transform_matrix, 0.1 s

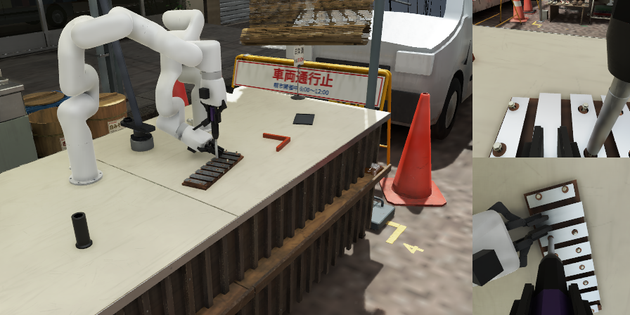R 385 59 203, 1 0 -100, 100 -4 1, 28. L 359 91 41, 90 24 -37, 26 -97 0, 13. Camera 1492 -1143 757, -58 70 -41, 78 63 -3
right matrix: 0.042 0.999 0.005 0.385 0.999 -0.042 0.003 0.059 0.004 0.005 -1.000 0.203; gripper: 0.028
left matrix: 0.360 0.262 0.895 0.359 0.101 -0.965 0.242 0.091 0.927 0.003 -0.374 0.041; gripper: 0.013

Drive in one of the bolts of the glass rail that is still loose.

right matrix: 0.042 0.999 0.006 0.384 0.999 -0.042 0.004 0.060 0.004 0.005 -1.000 0.203; gripper: 0.000
left matrix: 0.377 0.257 0.890 0.358 0.102 -0.966 0.236 0.092 0.920 0.002 -0.391 0.034
